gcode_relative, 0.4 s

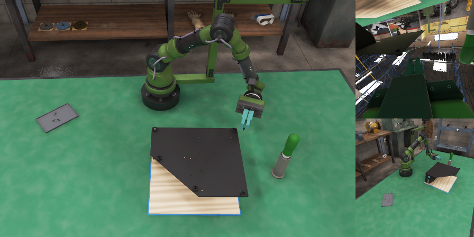R 319 283 163, 91 -41 3, 41 91 0, 6. Camera 1041 -29 1005, -67 7 -74, 8 100 3

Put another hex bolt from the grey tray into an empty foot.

G91 G1 X-6.4 Y-13.1 Z0.0 A0.0 B0.0 C0.0 S0.1
